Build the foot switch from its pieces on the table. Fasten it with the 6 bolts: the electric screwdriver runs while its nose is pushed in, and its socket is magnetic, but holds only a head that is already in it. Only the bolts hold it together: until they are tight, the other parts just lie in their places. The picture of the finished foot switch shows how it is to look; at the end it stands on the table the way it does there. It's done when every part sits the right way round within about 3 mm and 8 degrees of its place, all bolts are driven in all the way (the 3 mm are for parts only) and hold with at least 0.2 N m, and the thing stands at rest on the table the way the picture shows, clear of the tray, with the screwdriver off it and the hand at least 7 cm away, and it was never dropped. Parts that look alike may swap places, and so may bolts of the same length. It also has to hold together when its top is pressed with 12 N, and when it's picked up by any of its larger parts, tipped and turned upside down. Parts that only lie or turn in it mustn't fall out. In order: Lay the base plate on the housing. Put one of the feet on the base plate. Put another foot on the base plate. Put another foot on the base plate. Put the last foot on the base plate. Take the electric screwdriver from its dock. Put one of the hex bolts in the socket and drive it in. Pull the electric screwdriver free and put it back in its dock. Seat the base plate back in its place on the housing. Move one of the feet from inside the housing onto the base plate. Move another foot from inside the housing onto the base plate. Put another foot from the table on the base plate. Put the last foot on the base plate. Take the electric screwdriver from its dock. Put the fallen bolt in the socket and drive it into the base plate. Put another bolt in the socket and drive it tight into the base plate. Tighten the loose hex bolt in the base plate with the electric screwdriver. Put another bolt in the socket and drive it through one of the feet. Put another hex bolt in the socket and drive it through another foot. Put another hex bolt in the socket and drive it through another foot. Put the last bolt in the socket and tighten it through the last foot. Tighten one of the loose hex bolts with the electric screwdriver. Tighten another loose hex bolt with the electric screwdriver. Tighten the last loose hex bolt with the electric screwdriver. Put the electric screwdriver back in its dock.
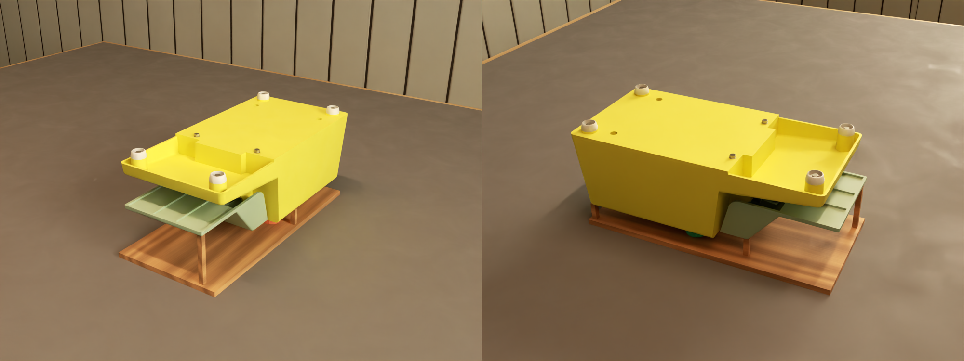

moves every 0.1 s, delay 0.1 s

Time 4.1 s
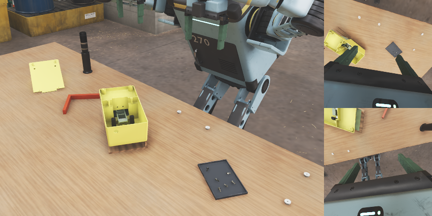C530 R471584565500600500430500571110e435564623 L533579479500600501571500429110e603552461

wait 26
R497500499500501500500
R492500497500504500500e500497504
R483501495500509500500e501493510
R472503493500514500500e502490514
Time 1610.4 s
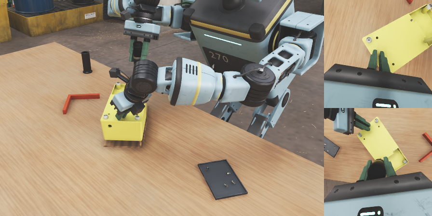C530 R481603503484593468411500546032e453579582 L468635466460582540571501570008e566600451

hold
R499505499
R499505499
hold
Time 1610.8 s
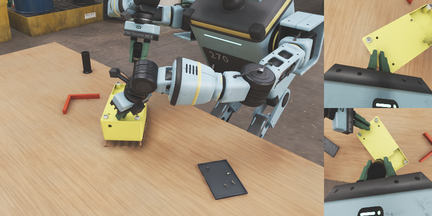C530 R481604502484593468411500546032e453579582 L468635466460582540571501570008e566600451

R499505499
R499506499
hold
hold
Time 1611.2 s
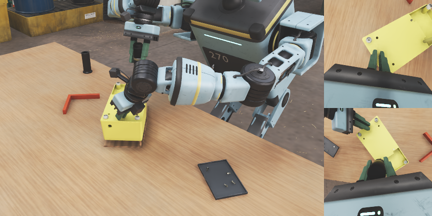C530 R481604502484594468411500546032e453579582 L468635466460582540571501570008e566600451

hold
hold
hold
hold
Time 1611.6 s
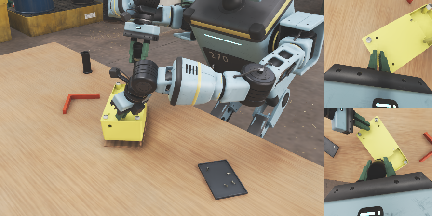C530 R481604502484594468411500546032e453579583 L468635466460582540571501570008e566600451

R500506499
hold
hold
hold
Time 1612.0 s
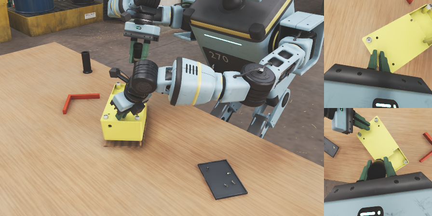C530 R481604502484593468411500546032e453579582 L468635466460582540571501570008e566600451

hold
R499505499e500520492 Le498506503
R499503499
R499500499e500500499
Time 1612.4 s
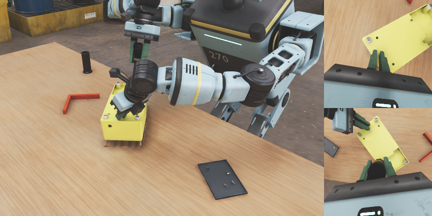C530 R481604502484593468411500546032e453582581 L468635466460582540571501570008e566600452

R499496500
R500494500e501489503
R499490499
R499486500
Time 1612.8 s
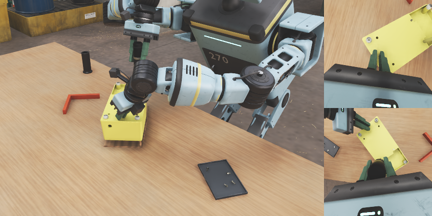C530 R481603502484594469411500546032e453581581 L468635466460582540571500570008e566601451

R500492500
hold
hold
hold
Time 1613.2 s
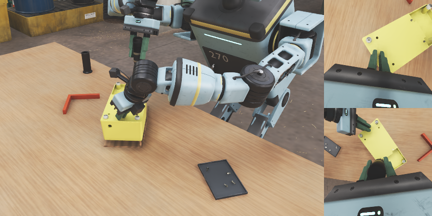C530 R481599502484594469411500546032e453578581 L468635466460582540571500570008e566601452

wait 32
L500507500
L500505500
L501502499500499498500
L505496497501495496500
L510489494502491493500
L516484491504485491500
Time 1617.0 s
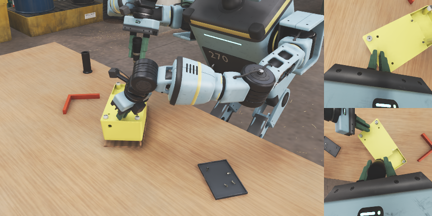C530 R480600502484594469411500546032e453578581 L469634466461583539567497574008e567600451

L521484487505479488500
R500499500 L527487484506475485500
L531491482507473484500
L533495480507471484500
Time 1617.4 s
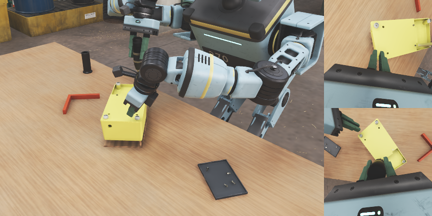C530 R480599502484594469411500546032e453578581 L479628460466588534538480590008e573595446

L533497480506470484500
L533500480506470485500
L533502481505470486500
L534505481504469486500
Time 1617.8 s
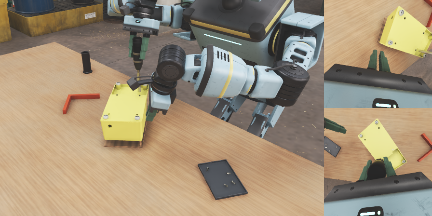C530 R480599502484594469411500546032e453578581 L494627451472592528489468594008e583592440

L533506481504469487500
L533508480504469487500
L533508480503468488500
L534510481502468488500
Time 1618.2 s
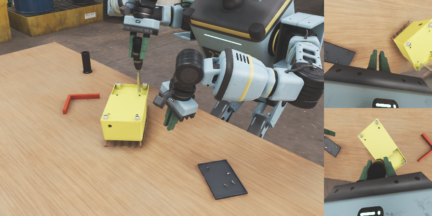C530 R480599502484594469411500546032e453578581 L508630442479595521442470576008e594592435

L534511481501468489500
L532513482501468490500
L532514482501467490500
L531516482500467490500e523499497
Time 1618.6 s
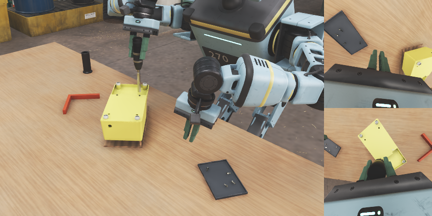C530 R480599502484594469411500546032e453578581 L523635434486598514410481538008e606592432

L530518482499467491500
L529519483498467492500
L529521483498467493500
L527524484498468494500
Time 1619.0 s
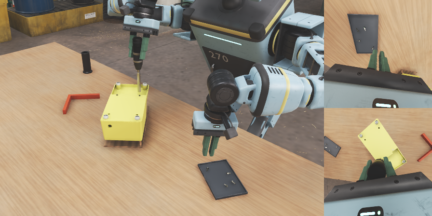C530 R480599502484594469411500546032e453578581 L536643426493600507401494490008e615592431

L523526486497470494500
L517523490497476495500
L513520493498482497500
L508514495499489498500
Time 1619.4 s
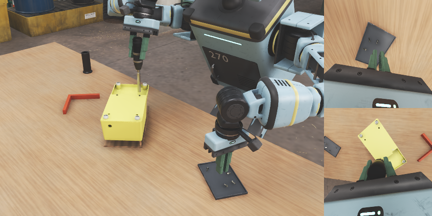C530 R480599502484594469411500546032e453578581 L545653421499600501412500452008e621596431

L504509497499495499500
L501505500
hold
L500500500500500500500
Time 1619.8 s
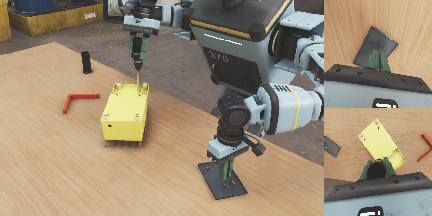C530 R480599502484594469411500546032e453578581 L546657420500600500416500445008e623597431

hold
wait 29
L500501500500502500500
L500504500500505500500
L501508500500509500500
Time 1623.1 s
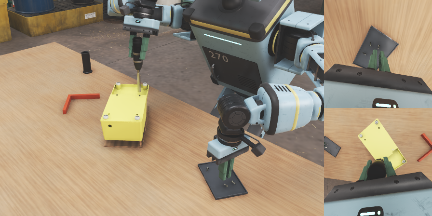C530 R480599502484594469411500546032e453578581 L546657420500600500415500447008e622597431

L501512500500513500500e499501500
L501513500500512499500
L500511500500508500500
L500508500500504500500
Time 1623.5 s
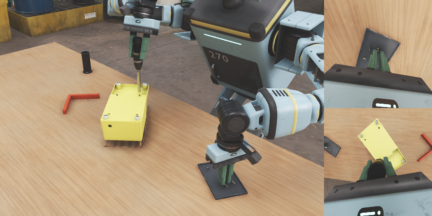C530 R480599502484594469411500546032e453578581 L547662420501600500408501462008e622598431

L501505500
L500502501
L500501501
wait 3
L500501501500500500497
hold
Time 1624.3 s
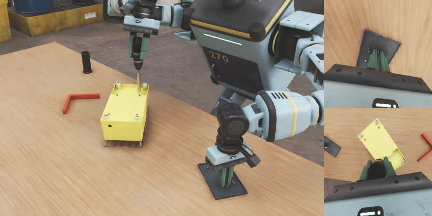C530 R480599502484594469411500546032e453578581 L547663420501600500407501464008e622599431

hold
hold
hold
hold
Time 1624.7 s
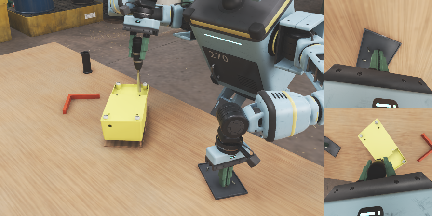C530 R480599502484594469411500546032e453578581 L547663420501600500407500463002e622599431

L500501500500500500496
hold
hold
L501501500501500500509
hold
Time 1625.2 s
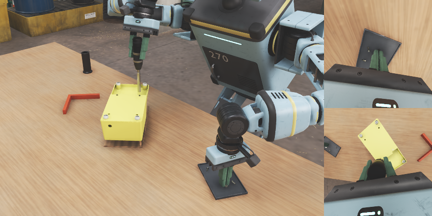C530 R480599502484594469411500546032e453578581 L547663420500600500407500463002e622599431

hold
L500501500
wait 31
R501499499499500499500 L500500500
R504499496498500498500 L500498500500501500500
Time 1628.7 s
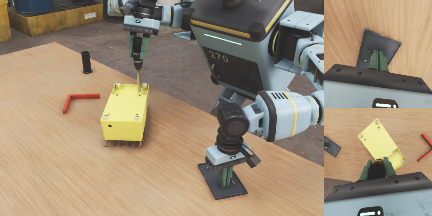C530 R480599502484594469411500546032e453578581 L547663420501600501407501464002e622599431

R508499491495501496500 L500493501500504500500
R513499486492502493500 L499488502501508501500
R517498480489503490500 L499485503502514503500
R521499475487504487500 L498484504503521504500
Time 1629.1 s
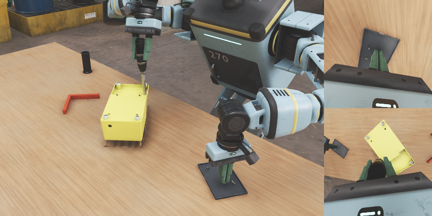C530 R485599497491591460413512547032e453580580 L546660421500600502404500472003e622598431

R524499473485504485500 L497484506503527506500
R524500472485503484500 L497485508503531507500
R524501472485503483500 L497485509502533507500
R525504473485503482500e501524496 L497485510502534508500
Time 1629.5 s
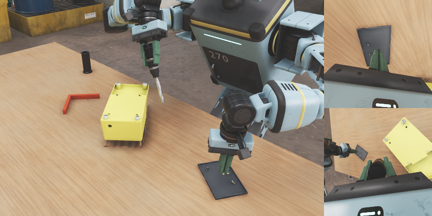C530 R494599485508581442421541546032e454587577 L545653424492599508401491513003e625597431

R524506475486502483500 L497486511502533509500e507495500
R523508476488502485500 L497487512501533510500
R521509479490501487500 L496487512500533510500
R517510484493501490500 L496489512499533511500
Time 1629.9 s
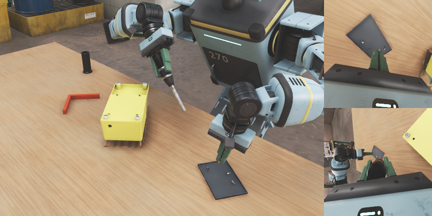C530 R505602474523564427435566538032e455598574 L544647428485598516422478559003e628596431

R511508489496500494500 L495490514499533511500
R508506493498500497500 L495490514498532512500
R504503496 L494490515498532513500
R502501499 L494491514497532513500
